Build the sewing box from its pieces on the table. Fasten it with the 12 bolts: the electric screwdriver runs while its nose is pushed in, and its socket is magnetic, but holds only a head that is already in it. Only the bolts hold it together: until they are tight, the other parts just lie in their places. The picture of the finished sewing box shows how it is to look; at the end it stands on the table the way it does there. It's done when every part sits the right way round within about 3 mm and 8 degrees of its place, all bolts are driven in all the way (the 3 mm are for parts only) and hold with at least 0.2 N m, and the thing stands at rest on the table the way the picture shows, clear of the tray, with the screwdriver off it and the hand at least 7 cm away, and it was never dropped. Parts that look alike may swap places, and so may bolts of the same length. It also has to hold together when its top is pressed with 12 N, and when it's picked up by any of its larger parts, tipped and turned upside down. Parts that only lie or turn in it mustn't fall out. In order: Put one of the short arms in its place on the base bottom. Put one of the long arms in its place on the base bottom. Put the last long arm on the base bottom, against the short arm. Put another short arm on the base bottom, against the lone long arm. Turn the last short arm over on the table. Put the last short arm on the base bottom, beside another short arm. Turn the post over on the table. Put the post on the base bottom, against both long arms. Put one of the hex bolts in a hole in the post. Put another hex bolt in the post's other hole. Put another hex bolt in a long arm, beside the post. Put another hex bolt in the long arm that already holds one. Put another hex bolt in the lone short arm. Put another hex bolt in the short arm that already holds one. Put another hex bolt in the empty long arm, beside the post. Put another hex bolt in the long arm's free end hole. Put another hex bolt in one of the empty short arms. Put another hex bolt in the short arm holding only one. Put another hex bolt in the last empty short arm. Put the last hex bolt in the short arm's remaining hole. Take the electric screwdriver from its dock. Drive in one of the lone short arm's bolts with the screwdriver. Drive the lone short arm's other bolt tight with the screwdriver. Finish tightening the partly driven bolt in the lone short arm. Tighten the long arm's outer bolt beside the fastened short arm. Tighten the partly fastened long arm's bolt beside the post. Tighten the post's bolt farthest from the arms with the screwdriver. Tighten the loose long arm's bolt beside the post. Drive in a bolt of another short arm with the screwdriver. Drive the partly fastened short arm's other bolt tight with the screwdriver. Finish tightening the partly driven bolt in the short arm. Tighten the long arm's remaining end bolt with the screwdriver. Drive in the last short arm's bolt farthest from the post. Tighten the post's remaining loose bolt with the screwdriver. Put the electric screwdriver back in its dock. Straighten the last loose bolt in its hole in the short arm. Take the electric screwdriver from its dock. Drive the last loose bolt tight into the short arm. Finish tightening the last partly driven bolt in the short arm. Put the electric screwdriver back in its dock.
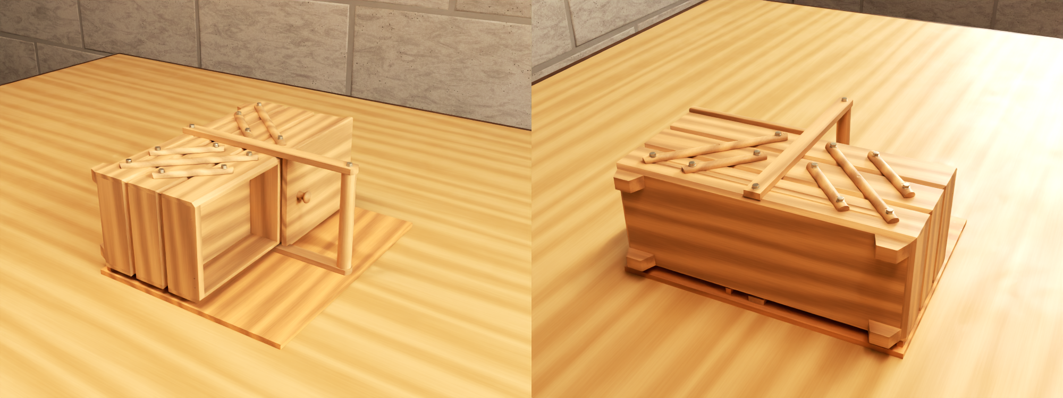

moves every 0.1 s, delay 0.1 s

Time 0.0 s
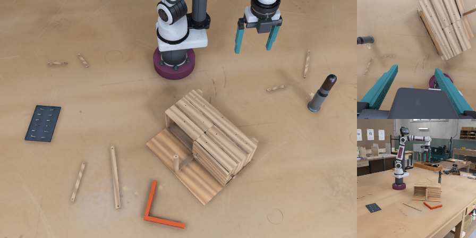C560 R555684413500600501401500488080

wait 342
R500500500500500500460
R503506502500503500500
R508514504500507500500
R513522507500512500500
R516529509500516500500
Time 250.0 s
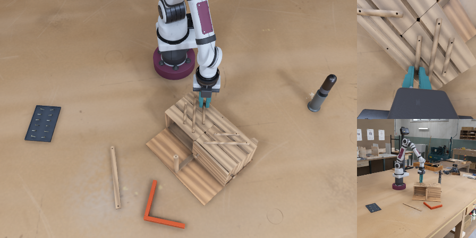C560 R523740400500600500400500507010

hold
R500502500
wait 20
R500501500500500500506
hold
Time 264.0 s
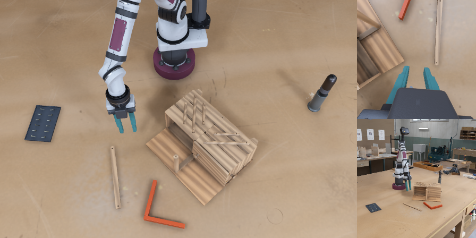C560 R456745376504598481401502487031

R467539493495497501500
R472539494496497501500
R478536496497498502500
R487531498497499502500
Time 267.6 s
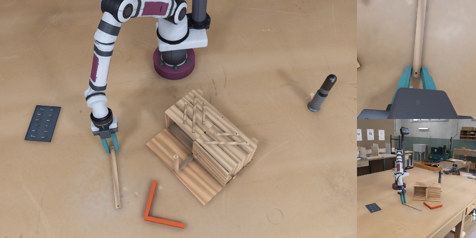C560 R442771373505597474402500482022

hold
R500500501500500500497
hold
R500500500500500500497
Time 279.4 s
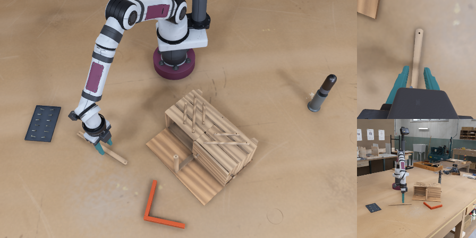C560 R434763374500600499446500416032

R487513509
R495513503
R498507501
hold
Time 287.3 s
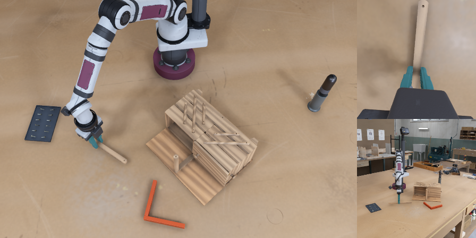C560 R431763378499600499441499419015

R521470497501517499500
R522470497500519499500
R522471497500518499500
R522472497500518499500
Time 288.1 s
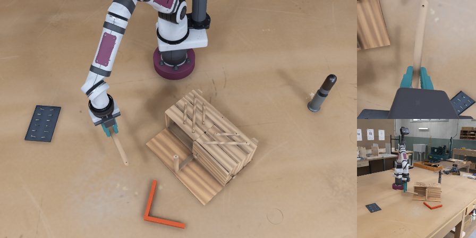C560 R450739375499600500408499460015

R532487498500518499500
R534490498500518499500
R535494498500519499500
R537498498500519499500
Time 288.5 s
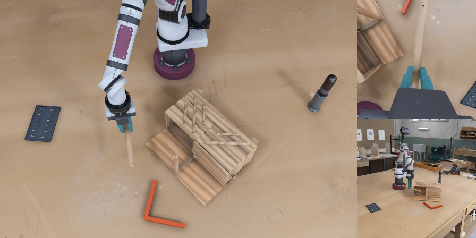C560 R464734374499600500401499486015

R538499498500519499500
R538500498500518499500
R539501498500518498500
R539501498499519498500
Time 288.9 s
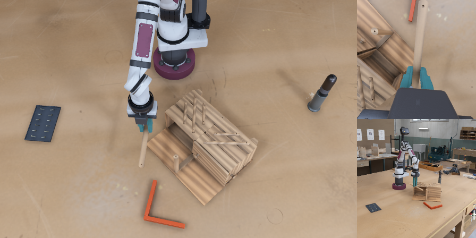C560 R480733374499600500401499514015

R539500498499519499500
R538500499500518499500
R538500499500518499500
R538500500500518499500
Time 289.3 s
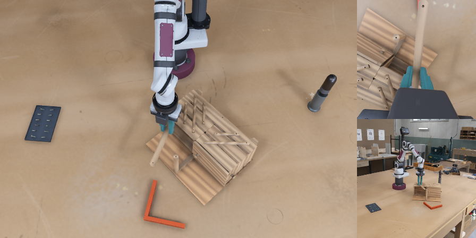C560 R496733373499600500409499541015

R539501500500518498500
R539501500500519498500
R537502501500518499500
R532506501500515499500
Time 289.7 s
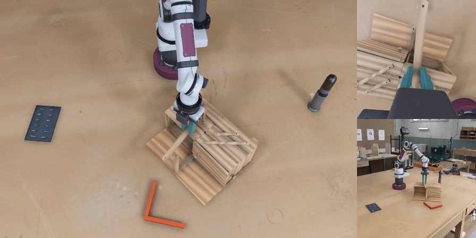C560 R512733373499600500424499564015

R524510501500511499500
R513514500499506499500
R504514500
R501508500
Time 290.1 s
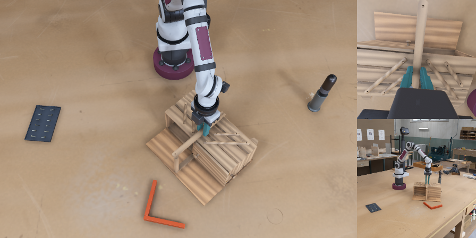C560 R521738374500600500433500574015

hold
hold
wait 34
R501501500
R501501500500501500500
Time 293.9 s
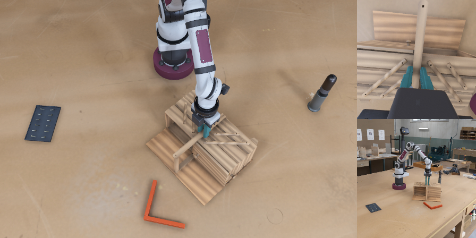C560 R521740374500600500433500574015

hold
hold
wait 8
R500500500500499500500
hold
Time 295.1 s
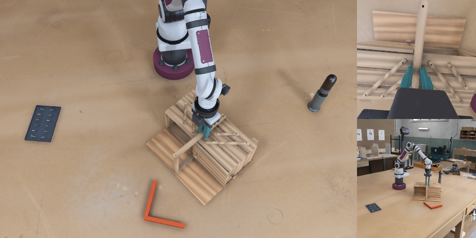C560 R521740374500600500433500574015

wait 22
R500501500
R500502500
R500502500
hold
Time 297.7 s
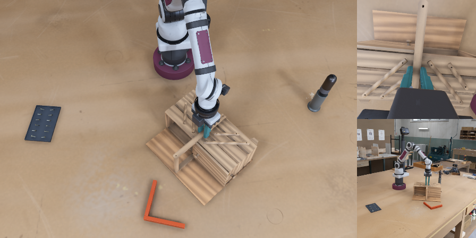C560 R521740374500600500433500574015

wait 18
R500501500500500500514
R500501500500500500506
hold
hold
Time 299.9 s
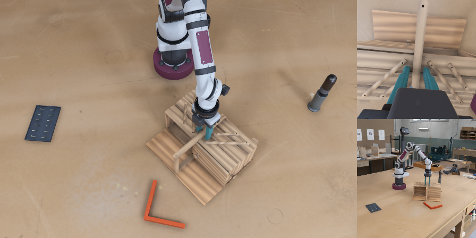C560 R521740374500600500433500574024

hold
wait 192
R500496499
R500491499500500500492
R494487500502498500500
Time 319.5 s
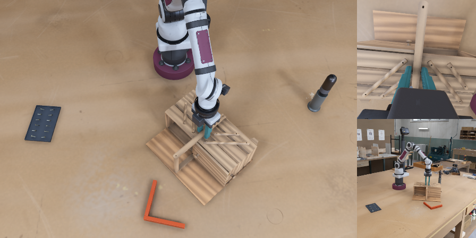C560 R521739374500600500433500574021

R485485500504495501500
R473488499507491502500
R463494499509487503500
R457499499510485504500
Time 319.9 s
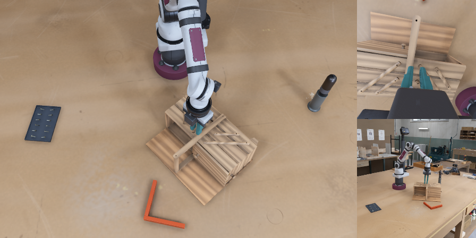C560 R510734373498600509424492564013

R456500499511484504500
R456500501511484504500
R455500502511484504500
R455499503511484505500
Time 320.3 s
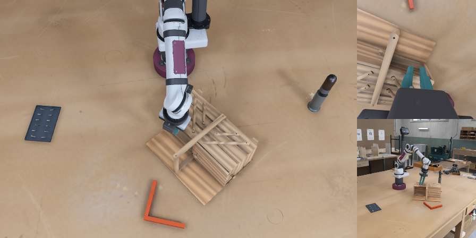C560 R491733373490597523412481543013

R456499504511484505500
R456500505511484504500
R456500506511484504500
R455500508511484505500
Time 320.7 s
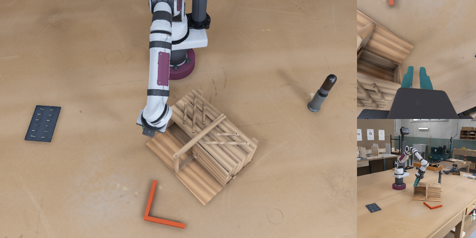C560 R475733375480592533406473520013

R455500509511484505500
R456499509511484504500
R456499509511484504500
R455498509511484504500
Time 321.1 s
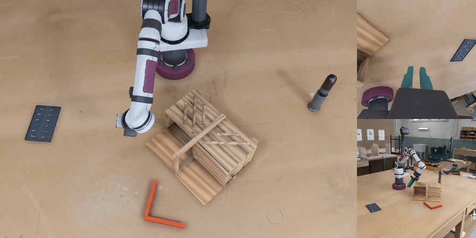C560 R453733379466584542406467490013

R455498509511484505500
R455498509511484505500
R454499509511483504500
R455500510511483504500
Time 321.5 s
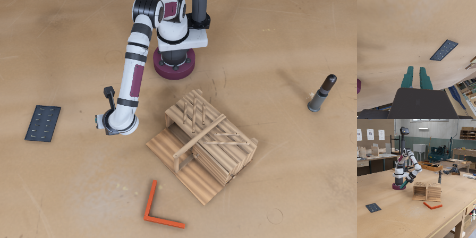C560 R434732383452575545413466463013

R457502510511484504500
R459505510511484504500
R461508511511483504500
R463512511511483504500
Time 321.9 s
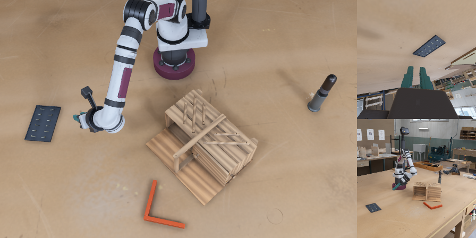C560 R415734388438565543427471439013

R465516512510484504500
R467519513510484504500
R469522514511483503500
R470524514511483503500
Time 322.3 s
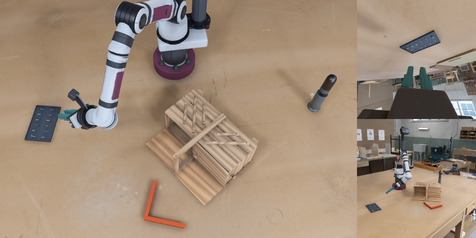C560 R402740393427557538442477422013

R470526514510484503500
R470527514510484503500
R471527514511483503500
R473528513510484503500
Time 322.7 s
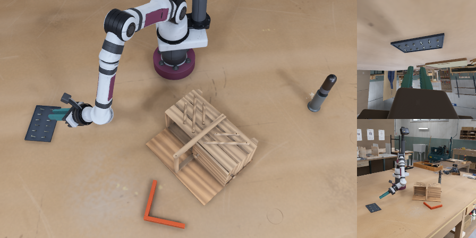C560 R387752400416547526466491406013

R476529512509486502500
R483528509506490501500
R492526504503494501500
R498518501
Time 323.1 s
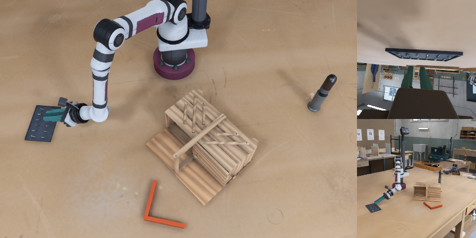C560 R379764404411542518480500402013

R501508500
R501502500
hold
hold
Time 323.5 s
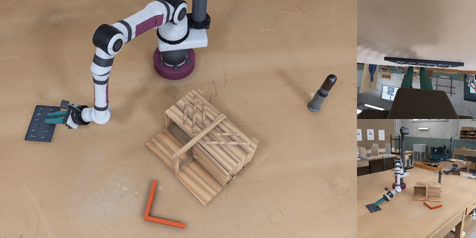C560 R379766404411542517481500402013

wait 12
R500501500
R499504500
R499506500
R500506500
R500504500
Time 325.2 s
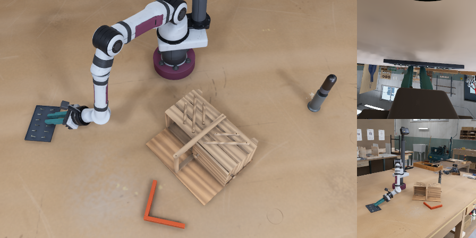C560 R379768404411542517481500402013

R500502500500499500500
hold
hold
R500501500500500499495
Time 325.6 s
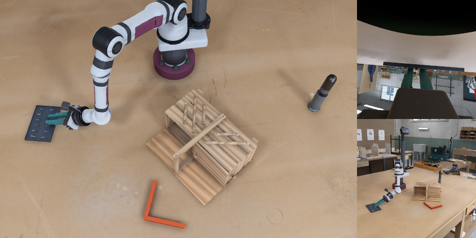C560 R379769404411542516482500402013

hold
R500501500500500500500
R500501500500500500497
hold
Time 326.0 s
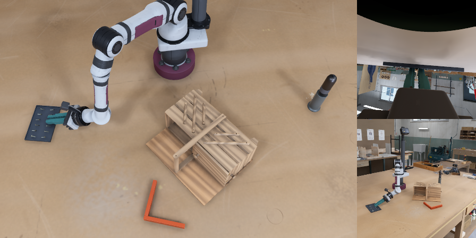C560 R379769404411542516482500402006

hold
R500501500500500500497
hold
hold
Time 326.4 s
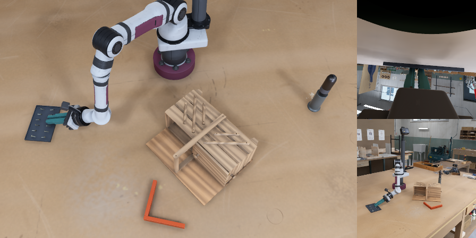C560 R379769404411542517482500402006

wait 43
R500496500
R500490500
R506484497499501498500
R514481492498502495500
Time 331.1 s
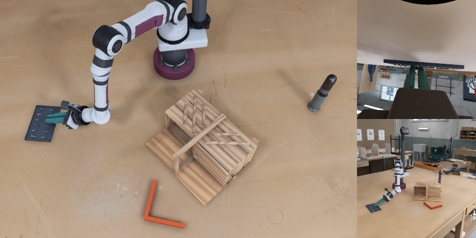C560 R380766404411543517482500402006

R524482484496503491500
R535486477494504488500
R542488474492505486500
R544489474492506485500
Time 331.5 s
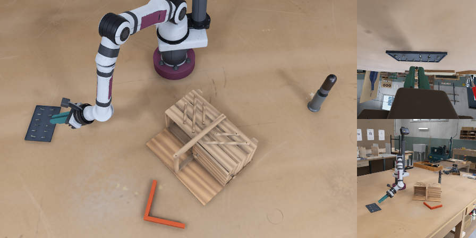C560 R392759396419556517477496403006

R544489474492506484500
R545488475492506484500
R547488476492505485500
R548488476492505485500
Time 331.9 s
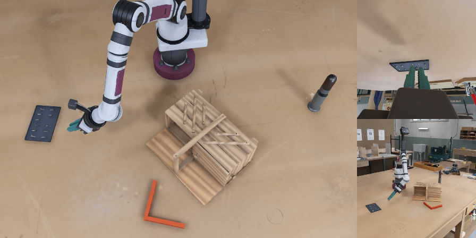C560 R411754386435574515467490406006

R548488477493505484500
R547488478493505484500
R548487479492506484500
R550487479492506484500
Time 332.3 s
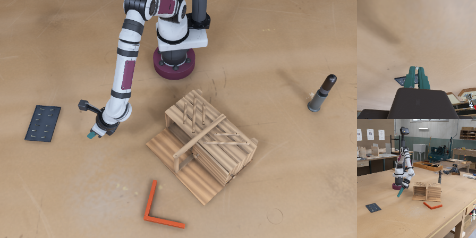C560 R429749377450586511460488409006

R551487480492505484500
R551487481492505483500
R551486481492506483500
R551486482492506483500
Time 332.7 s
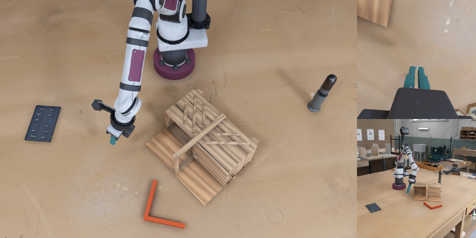C560 R454742368474597502448488415006

R551486483492505484500
R552486484492505484500
R552486485492505483500
R553485485491505483500
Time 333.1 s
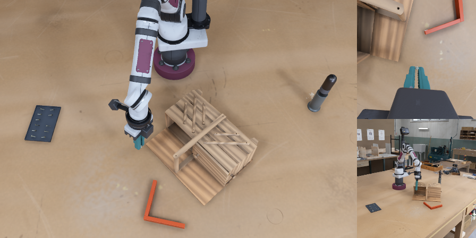C560 R476736361496600492440491421006

R550487487492505484500
R545490489493505485500
R532499493495503489500
R516510497497501494500
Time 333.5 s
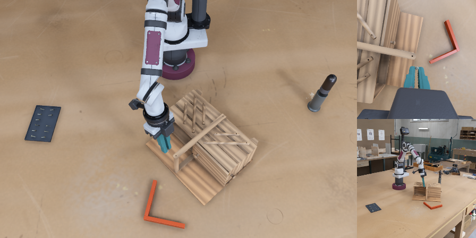C560 R496731356516597481433496426006

R506511499
R501505500
hold
hold
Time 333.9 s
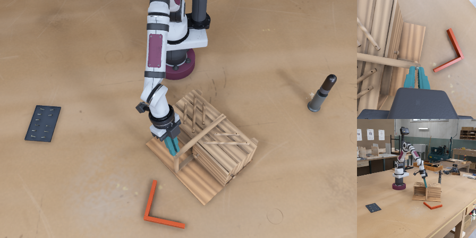C560 R498735355519596479432497426006

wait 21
R500501499
R499503498
R499503498
hold
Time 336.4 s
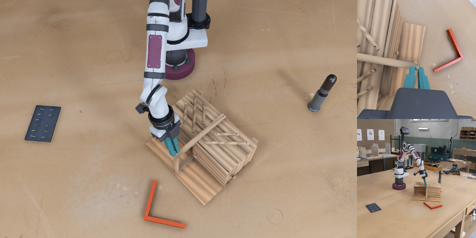C560 R498736355519596479432497426006

hold
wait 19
R500500501
hold
R499499500
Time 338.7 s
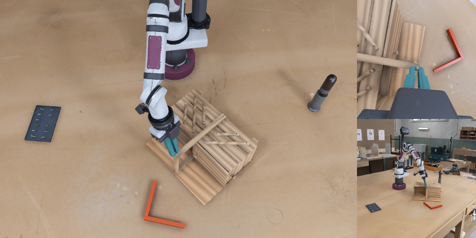C560 R498736355519596479432497426006

hold
R500500500
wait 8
R501500500
hold
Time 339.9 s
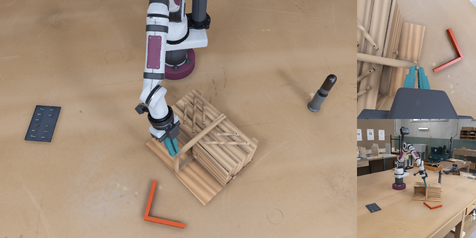C560 R498736355519596479432497426006

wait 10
R500501500
R500502500
R500503500
R500503500
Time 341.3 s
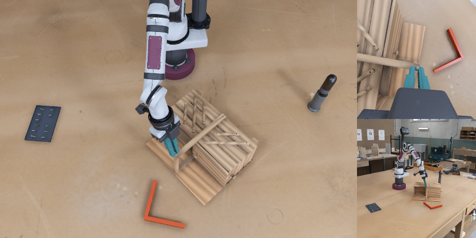C560 R498736355519596479432497426006

R500502500
R500501500
R500502500
R500502500
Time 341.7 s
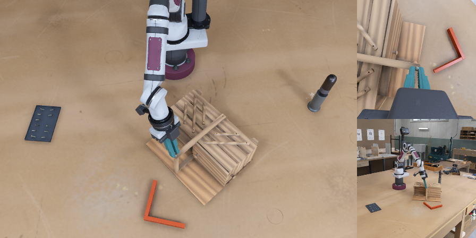C560 R498737355519596479432497426006

R500502500
hold
R500502500
R500502500
